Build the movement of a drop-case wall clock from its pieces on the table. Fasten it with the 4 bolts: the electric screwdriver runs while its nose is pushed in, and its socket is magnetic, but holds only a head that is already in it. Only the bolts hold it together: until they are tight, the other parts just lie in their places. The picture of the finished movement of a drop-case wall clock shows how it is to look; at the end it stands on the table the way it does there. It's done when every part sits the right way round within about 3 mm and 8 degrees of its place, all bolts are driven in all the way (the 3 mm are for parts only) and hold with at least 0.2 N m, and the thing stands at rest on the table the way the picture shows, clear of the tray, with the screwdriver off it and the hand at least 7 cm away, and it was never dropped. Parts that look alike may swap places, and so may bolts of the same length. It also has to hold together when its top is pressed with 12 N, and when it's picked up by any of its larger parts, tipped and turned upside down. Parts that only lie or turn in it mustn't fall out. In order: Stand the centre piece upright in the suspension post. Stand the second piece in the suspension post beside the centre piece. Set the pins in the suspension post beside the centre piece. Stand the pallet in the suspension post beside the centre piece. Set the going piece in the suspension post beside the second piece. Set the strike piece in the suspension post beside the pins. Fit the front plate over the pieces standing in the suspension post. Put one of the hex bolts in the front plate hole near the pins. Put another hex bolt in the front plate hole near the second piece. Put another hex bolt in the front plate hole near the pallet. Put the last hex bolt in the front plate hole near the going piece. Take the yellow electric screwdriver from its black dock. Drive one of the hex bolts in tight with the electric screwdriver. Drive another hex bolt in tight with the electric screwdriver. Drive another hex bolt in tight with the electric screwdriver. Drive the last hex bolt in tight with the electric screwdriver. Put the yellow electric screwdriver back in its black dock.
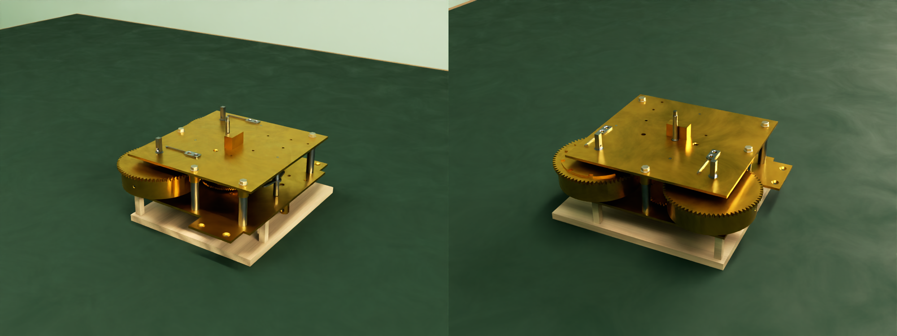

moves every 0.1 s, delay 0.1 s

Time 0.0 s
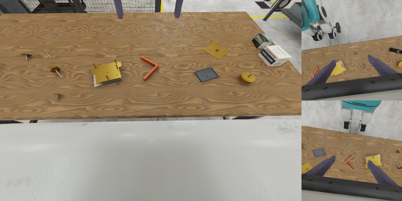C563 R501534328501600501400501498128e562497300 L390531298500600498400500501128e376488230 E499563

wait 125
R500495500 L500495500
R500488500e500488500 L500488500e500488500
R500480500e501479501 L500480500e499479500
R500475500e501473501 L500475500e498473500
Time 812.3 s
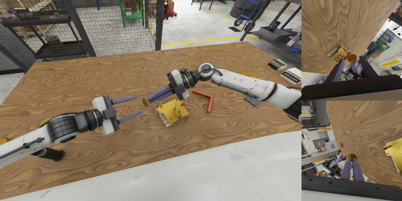C554 R497598323416551482554578468009e614560289 L483599316567550555475445579072e374562241 E488554

R514510499491510479500 L496488492492518522528
R517511498491513476500 L498488492490521523500
R519512498491515474500 L498487491489523523500
R520513499492517473500 L497485490488524522500
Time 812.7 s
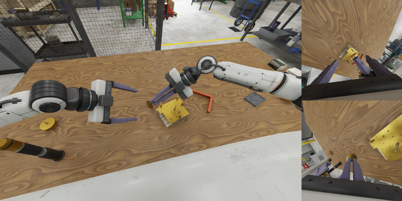C554 R502603323434574487568552449009e613552293 L481593313558576529517454587110e378545259 E488554

R520513499494518473500 L496484490488525520500
R520512499496519474500 L495484491488525518500
R520511499497519475500 L495485491488523516500
R519511499498519477500 L496487493489520513500
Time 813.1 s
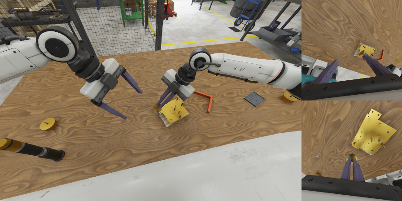C554 R511610323465593495565520427009e606547301 L480586309538593495559480579110e393535275 E488554

R517511499500518479500e477492517 L497489495491516509500
R514512499501514483500 L498492497494510506500
R510513498501511487500 L498495498496506504500
R507515498500507491500
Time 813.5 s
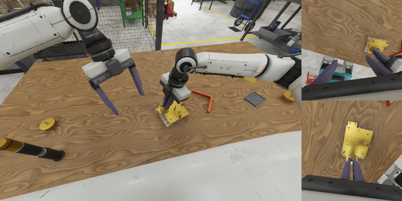C554 R518615324492600500549504413009e597545307 L479581307523595477575497566110e402531282 E488554

R504515499500504495500
R501513500
R500511499
R500507500500500500500
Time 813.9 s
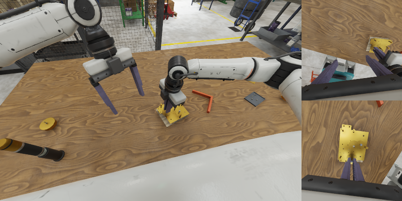C554 R520621323499600500544501410009e595548307 L479581307522595476576499565110e403531282 E488554

R500504500
hold
hold
R501500500
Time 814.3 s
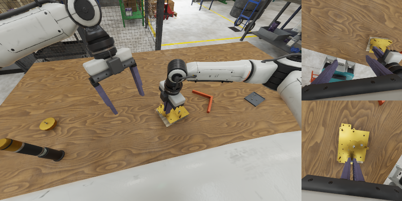C554 R520623323499600500544501410009e595548307 L479581307522595476576499565110e403531282 E488554

hold
R500500500
hold
hold
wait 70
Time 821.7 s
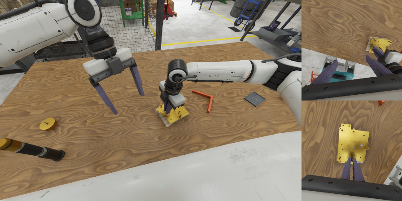C554 R520623323499600500544501410009e595548307 L479581307522595476576499565110e403531282 E488554

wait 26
R500501500
R500502500
R500503501
R500503501
R500503500
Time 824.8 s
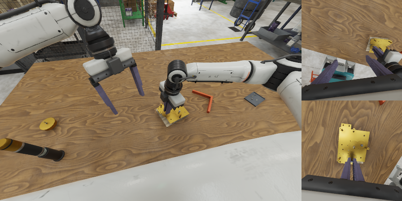C554 R520624323499600500544501410009e595549307 L479581307522595476576499565110e403531282 E488554

R500503500501500500500
hold
R501502500
hold
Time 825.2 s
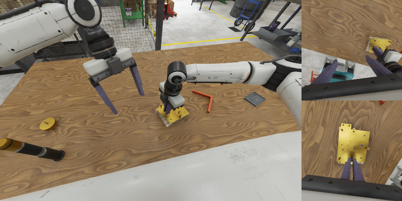C554 R520625324499600501544501410009e595549307 L479581307522595476576499565110e403531282 E488554

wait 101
R500502500
hold
R500501501
hold
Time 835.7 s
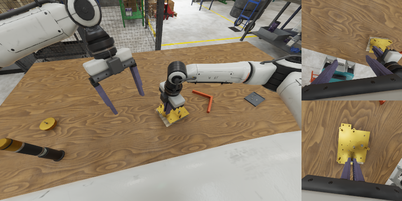C554 R520625324499600501544501410009e595549307 L479581307522595476576499565110e403531282 E488554

R501501500
hold
hold
hold
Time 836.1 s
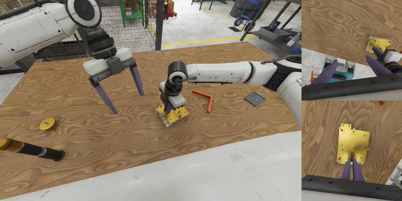C554 R520625323499600501544501410009e595549307 L479581307522595476576499565110e403531282 E488554

hold
hold
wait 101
R500501500
hold
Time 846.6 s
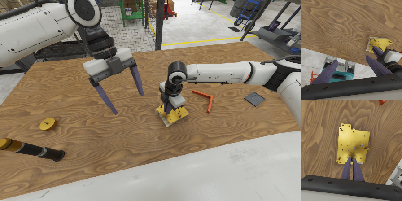C554 R520625324499600501544501410009e595549307 L479581307522595476576499565110e403531282 E488554

R500501501
hold
R500501501500500500515
R500501501500500500507
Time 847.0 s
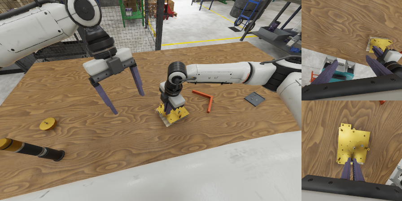C554 R520625324499600501544501410009e595549307 L479581307522595476576499565110e403531282 E488554

hold
hold
R500500499
hold
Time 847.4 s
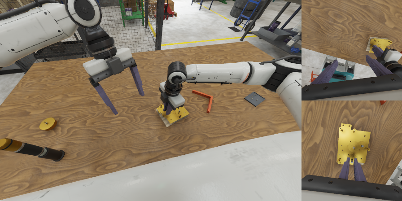C554 R520625324499600501544501410016e595549307 L479581307522595476576499565110e403531282 E488554

hold
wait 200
R500499500 L500501501500499501500
R500496500 L498502502500496502500
R500492500 L496504504499491503460e498496499
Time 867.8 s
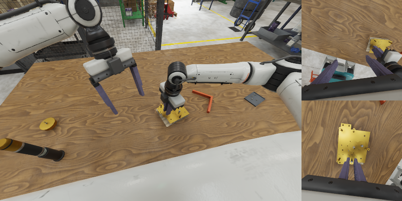C554 R520625324499600501544501410016e595549307 L478582308521595477574500567110e403531282 E488554

R500488500 L493506507498486504460
R500486500 L490509509497481506460
R500483500 L487513511496476508500
R500481500 L484514513496472509460
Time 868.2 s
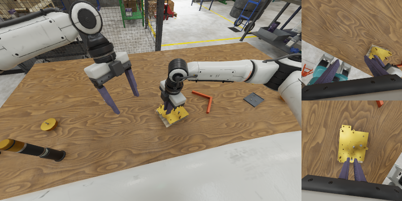C554 R520620324499600501544501410016e596547307 L474587311519596478552509585076e401532281 E488554

R500483500 L483514514497470509464e494497496
R499486501 L483514514497469509500
R500489500 L483514514497469509500
R500494500 L483515513497469508500
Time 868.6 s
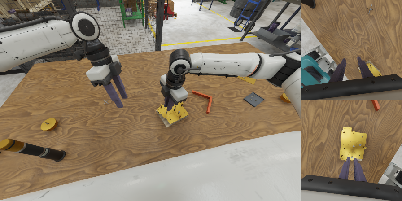C554 R520614324499600501544501410016e596544307 L466593316515597481507518598040e399531280 E488554

R500498500 L483515513497468508500e497498497
Re501501500 L484514513497468508500
L484513512498468508500
L485513512498468507500
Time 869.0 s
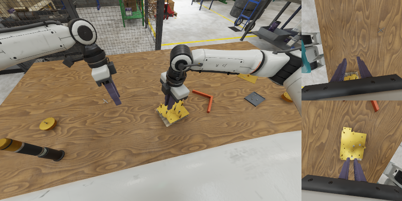C554 R520612324499600501544501410016e596544307 L459599321512598484458520588040e398529279 E488554

L484516513498468507500
L484514514498468507500
L485514512499468507500
L485514512499468506500
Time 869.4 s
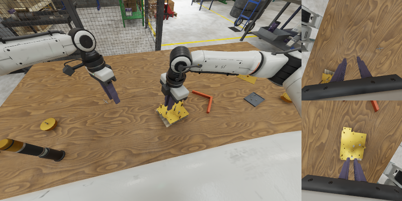C554 R520613324499600501544501410016e596544308 L452605326510599486419516557040e398531279 E488554

L483514512499468506500
L483515513500468506500
L484515513500468505500e500501500
L484514513500468505500
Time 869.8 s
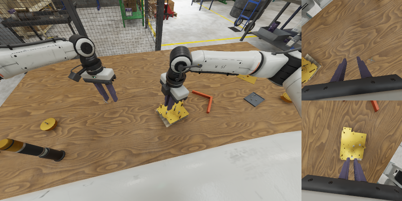C554 R520613324499600501544501410016e596544308 L446612331508599489401509512040e397533279 E488554

R500500500 L483513512501468505500
L483514512501467504500
L482513513501467504500
L483514513501468504500e502503501
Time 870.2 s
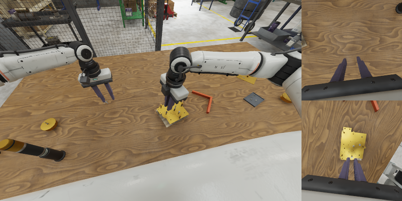C554 R520613324499600501544501410016e596544308 L439618336505600493407502463040e398535279 E488554

L484515514502469503500
L486516514502471503500
L488516511502475503500
L491514508502480502500
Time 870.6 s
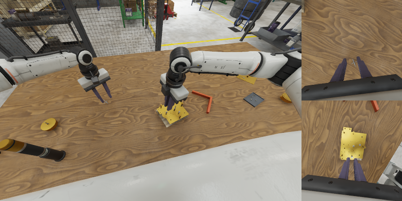C554 R520613324499600501544501410016e596544307 L434625342503600497432500427040e400538280 E488554

L493513506501485501500
L495511505501491501500
L498509503
L499505501500499500500
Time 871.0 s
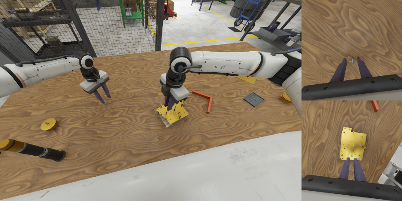C554 R520613324499600501544501410016e596544307 L432630344502600498444500417040e401541281 E488554

hold
L500500500
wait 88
L500501500
L500504499
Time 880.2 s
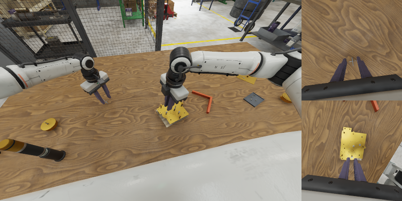C554 R520613324499600501544501410016e596544308 L432631345502600498444500417040e401541281 E488554

L500509499
L500514499
L501516499
L501515500
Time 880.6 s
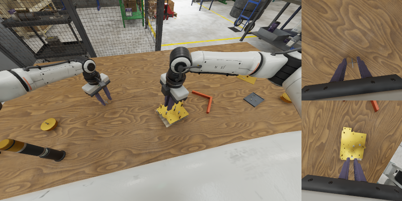C554 R520613324499600501544501410016e596544308 L432636344502600498444500417040e402544281 E488554

L501513499
L500509500
L499504500
L500501500
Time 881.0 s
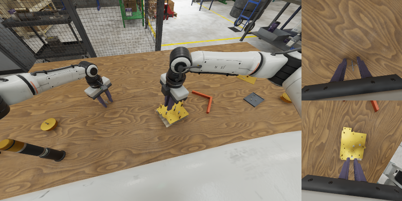C554 R520613324499600501544501410016e596544308 L432640344502600498444500417040e403547281 E488554

hold
L500501500500500500460
hold
hold
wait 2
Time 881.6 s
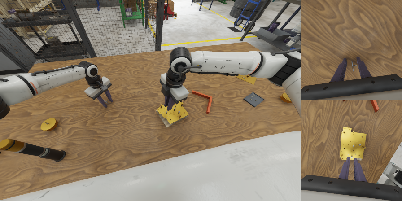C554 R520613324499600501544501410016e596544308 L432640344502600499444500417017e403547281 E488554

hold
hold
hold
hold
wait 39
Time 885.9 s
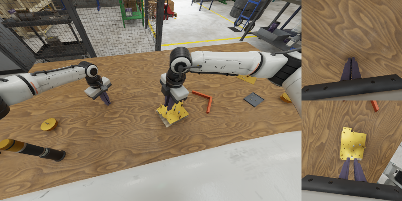C554 R520613324499600501544501410016e596544308 L432640344502600498444500417003e403547281 E488554

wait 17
R500500500500500501500 L500500500
R499500501499498503500 L500497500
R498499502498496505528 L500494500
R496497502496493508500 L502489499500502500500
R493496502495490513500 L504485498500505500500
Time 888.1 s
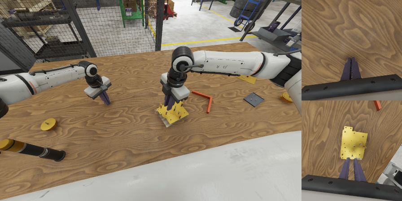C554 R519613324493600498548502412016e599544306 L432638344502600498444500417003e402545280 E488554

R491495503494486517500 L509482497500510500500
R490493504493484521500 L514482494500516500500e498487500
R490492505493483525500 L520483492500522500500
R491492505495482526500 L525485490500527500500
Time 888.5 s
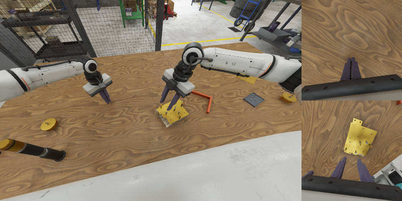C554 R515610325468594484564509424044e606548300 L436631342502600499429500429003e401541280 E488554

R490491505496482527500 L529486489500531500500
R489489505497483529500 L530485490499533500500
R490489505499485530500 L530486489499533500500e508491506
R491489504501487530500e498522495 L529487489500533499500
